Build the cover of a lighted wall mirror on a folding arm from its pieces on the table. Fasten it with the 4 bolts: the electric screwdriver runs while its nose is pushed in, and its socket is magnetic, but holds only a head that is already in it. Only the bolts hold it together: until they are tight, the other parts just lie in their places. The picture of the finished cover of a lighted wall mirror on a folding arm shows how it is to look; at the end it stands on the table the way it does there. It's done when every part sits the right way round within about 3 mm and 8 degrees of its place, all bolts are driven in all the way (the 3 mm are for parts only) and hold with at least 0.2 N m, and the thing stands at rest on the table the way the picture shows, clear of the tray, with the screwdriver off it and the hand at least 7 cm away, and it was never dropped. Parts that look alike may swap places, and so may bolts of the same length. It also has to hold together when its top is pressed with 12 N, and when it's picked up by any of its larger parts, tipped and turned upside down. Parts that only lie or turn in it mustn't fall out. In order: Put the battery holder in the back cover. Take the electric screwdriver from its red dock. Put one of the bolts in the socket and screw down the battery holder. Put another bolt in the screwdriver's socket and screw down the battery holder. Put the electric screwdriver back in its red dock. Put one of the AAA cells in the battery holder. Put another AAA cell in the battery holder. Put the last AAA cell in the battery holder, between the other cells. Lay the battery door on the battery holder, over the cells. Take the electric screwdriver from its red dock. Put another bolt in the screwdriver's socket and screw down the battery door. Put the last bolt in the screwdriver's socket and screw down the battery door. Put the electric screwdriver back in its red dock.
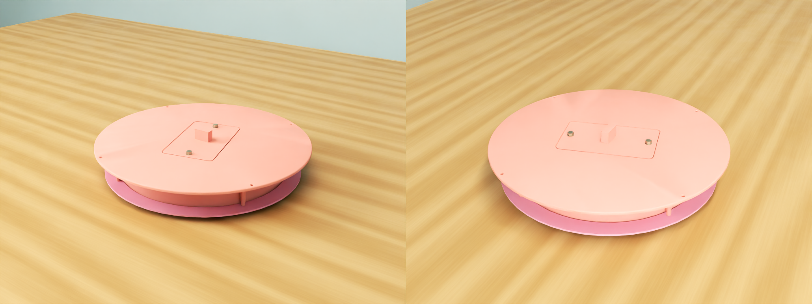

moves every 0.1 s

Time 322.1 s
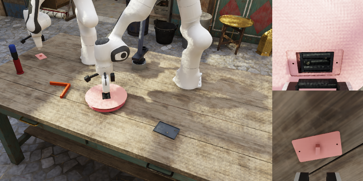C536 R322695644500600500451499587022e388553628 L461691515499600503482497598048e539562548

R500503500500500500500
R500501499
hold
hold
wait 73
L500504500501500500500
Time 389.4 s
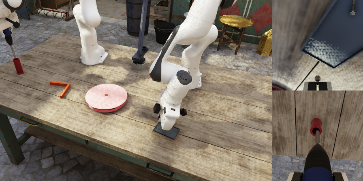C536 R308642583500600500469500405037e408547630 L532697463472594517509520402003e582560517

R521476487e521498507 L488496515518468508500
R536488481500501500500 L489496516519470507500
R546496476 L489496516520471507500
R546500475 L488495515522471506500
R547500474500500499500 L488495515524472505500
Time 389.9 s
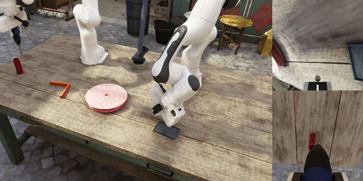C536 R328638572499600500468500405037e421546636 L526695471448581527553555436003e586560517

R548499475 L488494515525473505500
R548497475 L489494514526475504500
R546497475500501500500 L490494514528476503500
R545497475 L490495514529478503500
R545499475 L490495514530479503500
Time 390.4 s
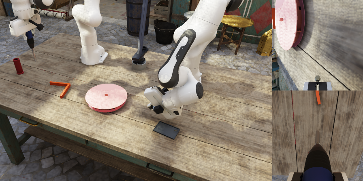C536 R353637559499600500466500406037e431547642 L520692479429561535565576499003e589561515

R546500475500500499500 L490495515531481502500
R547501475e510502504 L490495515532482501500
R548499474 L490495515533484501500
R549498474500500499500 L490495514534486501500e511511487
R549497474 L490494514534488500500
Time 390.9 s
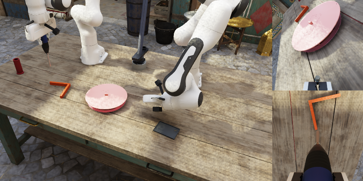C536 R376637548500600501465501406037e436549645 L515689486417539540556560557003e593565510

R548499475499501499500 L491494514535489500500
R548500476 L490495514535490500500
R548500477 L489496515535491501500
R548499479e503500496 L484497516529493501500
R549498482 L479498516522495501500
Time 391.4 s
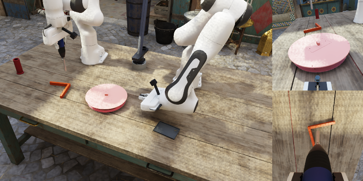C536 R402637536500600500464500407037e437549645 L508687493410513541543513590003e596572503

R550498482 L474498516514497500500
R550499482500501499500 L473499514507498500500e494508492
R551499481 L477499511
R551499482 L484499507
R550498482 L491499504500500500500
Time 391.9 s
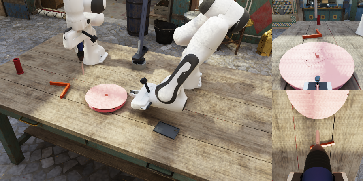C536 R429637527500600500463500407037e437548640 L496686500408507540540500592003e593576499

R549498481499500499500 L496500502
R549498481
R548498481e497499478
R548499481500501500500
R549500480
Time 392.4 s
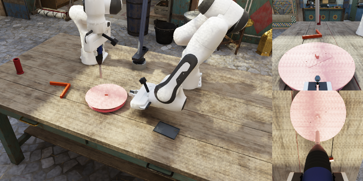C536 R455637517500600500462500408037e434548630 L495686500408507540540500592003e593577499

R549500479
R549500478
R548500478499500499500
R548499478
R545498478
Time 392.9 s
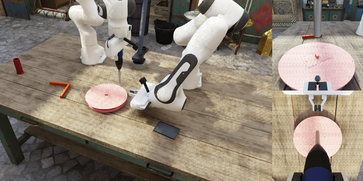C536 R484637505500600499461499408037e426550608 L495686500408507540540500592003e593576499

R541497479500500499500
R532498484500501499500
R521499490
R511499495
hold
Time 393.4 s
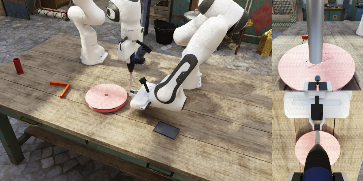C536 R496637499501600499460500408037e424557593 L495686500408507540540500592003e593577499

hold
R500499500
hold
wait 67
R499501500
R498505501
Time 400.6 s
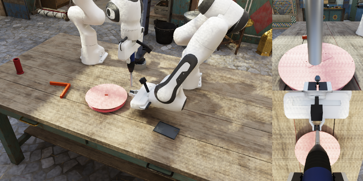C536 R496637499501600499460499408037e424557592 L495686500408507540540500592003e593577499

R497510502
R496512503
R497511503
R498508502
R500506501
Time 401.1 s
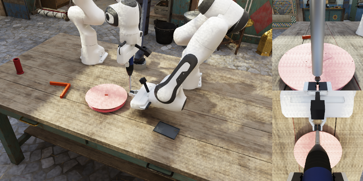C536 R495643501501600499460500408037e424557592 L495686500408507540540500592003e593577499

R500504500
R500503500
R500503500
R500503500
R500504500 L500499500
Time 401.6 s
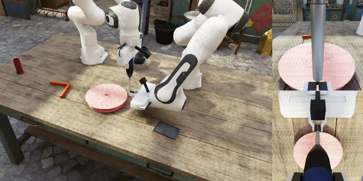C536 R495645501501600499460500408037e423558592 L495686500408507540540500592003e593577499

R500505500
R500505500
R500505500
hold
R500502500
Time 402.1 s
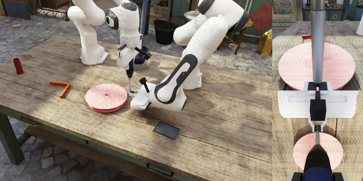C536 R495646500501600499460500408037e423558591 L495686500409507540540500592003e593577499

R500499500
R500498500
hold
hold
hold
hold
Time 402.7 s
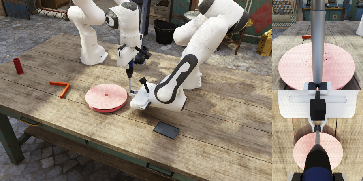C536 R495645500501600499460500408037e424558591 L495686500408507540540500592002e593577499

Re509497506
hold
hold
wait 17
L500500500500500500514
L500500500500500500512
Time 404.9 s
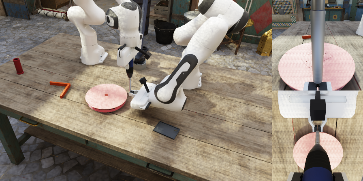C536 R495645500501600499460500408037e426557593 L495686500408507540540500592002e593577499

hold
hold
hold
L500500500
hold
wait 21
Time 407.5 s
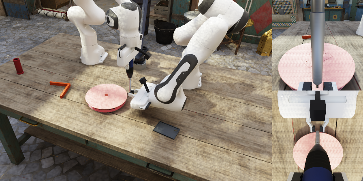C536 R495646500501600499460500408037e426557592 L495686500408507540540500592014e593577499

R495500502
R489500504
R481501506
R473502507 L500500500500500500497
R462505506 L498500500499500498509
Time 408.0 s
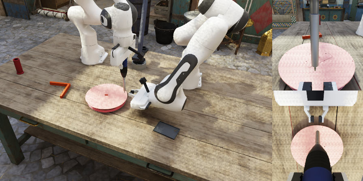C536 R485647503501600499461499408037e425554598 L495686500408507540540500592014e593577499

R453510504500500501500 L495501501498500496500
R453515503 L488504503497500492497
R459517502501500501500 L483508505495500488497
R471517501 L478510506493500485500
R484515501 L477510505492500483497
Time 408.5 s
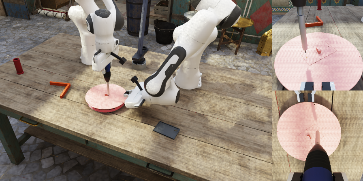C536 R465656504500600500461500408037e422552603 L487689502412527538540500592010e585572502

R493514501 L477510505492500482500
R496511501 L479510504493500483500
R498508502 L482511505495500487500
L485512505496499492497
L489512505
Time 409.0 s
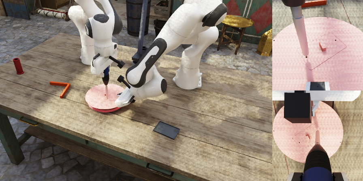C536 R463660505500600500461500408037e421553601 L478695504420549535540499592000e572571505

L493510504499500499500
L497508502
L498505500
L499503499
L500502500
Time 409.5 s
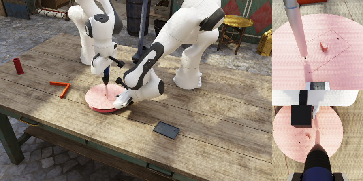C536 R463660505500600500461500408037e421553601 L476698505421550535540500592000e570574502

L501503500
L501503500
L501503500
L500502500
L499502500
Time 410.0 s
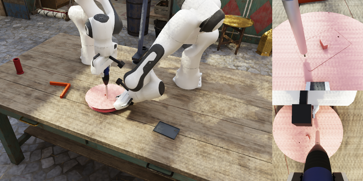C536 R463660505500600500461500408037e421553601 L476700505421550535540500592000e570575502

L499502500
hold
hold
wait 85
R500500500
R498502500
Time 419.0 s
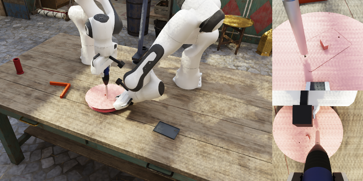C536 R463660505500600500461500408037e421553601 L476700505421550535540500592000e570575502

R498503500
hold
R500501500
R500502500
R500502500
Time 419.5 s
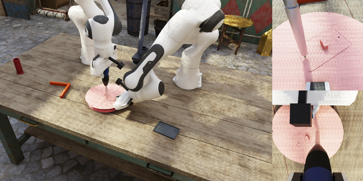C536 R463661505500600500461500408037e421553600 L476700505421550535540500592000e570575502

R500502500
hold
hold
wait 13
R500500500
R500501500
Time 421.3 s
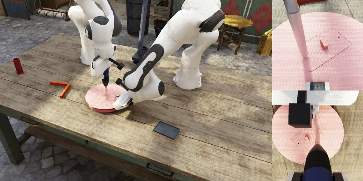C536 R463663505500600500461500408037e420553600 L476700505421550535540500592000e570575502

R500502500
R500503500
R500504500
hold
R500504500
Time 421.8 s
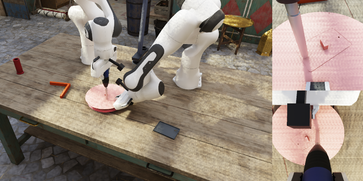C536 R463664505500600500461500408037e420554599 L476700505421550535540500592000e570575502

R500504500
R500505500
hold
hold
R500504500
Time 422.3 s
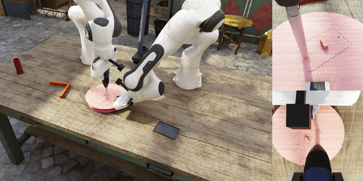C536 R463664504500600500461500408037e420554598 L476700505421550535540500592000e570575502

hold
hold
R500504501
hold
R500504500
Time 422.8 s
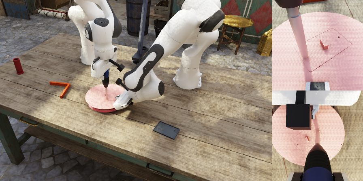C536 R463664505500600500461500408037e420554598 L476700505421550535540500592000e570575502

R500504500
hold
hold
R500504500
hold
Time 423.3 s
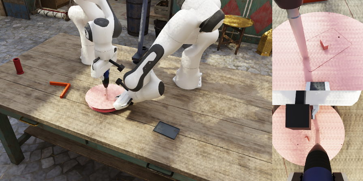C536 R463665504500600500461500408037e420554598 L476700505421550535540500592000e570575502

hold
R500504501
hold
R500504500
hold
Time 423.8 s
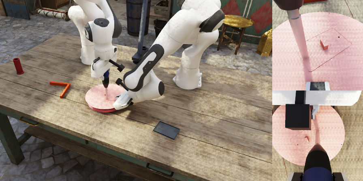C536 R463665504500600500461500408037e420554598 L476700505421550535540500592000e570575502

hold
R500504501
hold
R500504500
R500504500
